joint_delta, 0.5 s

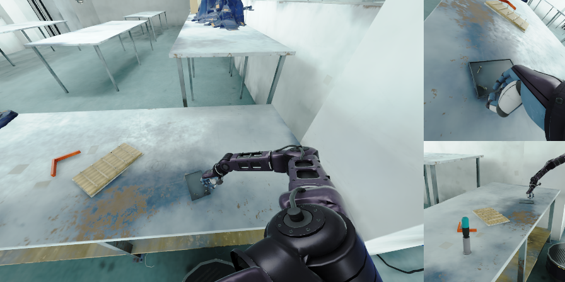R joints 38 60 -75 91 78 -33 -1, 420 -233 23, -25 12 -96, 86 49 -16, 2, tips 15 29 90, 15 50 91, 5 37 63, -8 34 55, -18 33 50. Torso joints 728. Base. Head -34 44. Camera 118 -49 693, 59 -40 -70, -56 -83 0

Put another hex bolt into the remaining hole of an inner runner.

R506479496481544482408501t500500500i500501500m500500500r500500500l500500500 B500500500
